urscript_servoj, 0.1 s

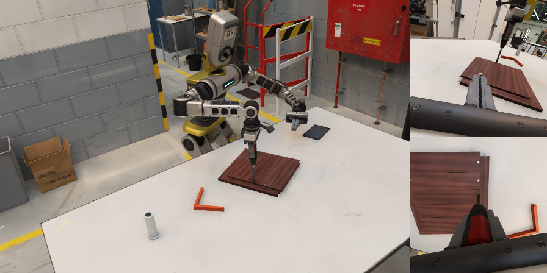R joints 123 61 -122 90 -74 88 9, 459 -372 179, 0 0 -100, 27 -96 0, 32. L joints 42 39 -56 96 -55 32 -70, 488 5 122, 25 -96 -14, -97 -26 0, 2. Torso joints 322. Base. Camera 1095 -1467 982, -55 68 -49, 81 58 -11
servoj([2.1504, 1.0602, -2.1329, 1.5729, -1.2975, 1.5300, 0.1522]) # right
rq_move(180) # right
servoj([0.7398, 0.6830, -0.9709, 1.6829, -0.9677, 0.5590, -1.2268]) # left
rq_move(251) # left
set_torso([0.322])
set_base([0.000, 0.000, 0.0000])

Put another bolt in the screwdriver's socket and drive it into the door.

servoj([2.1515, 1.0643, -2.1325, 1.5779, -1.3001, 1.5254, 0.1542]) # right
rq_move(255) # right
servoj([0.7407, 0.6832, -0.9715, 1.6830, -0.9683, 0.5588, -1.2260]) # left
rq_move(255) # left
set_base([0.000, 0.000, -0.0001])
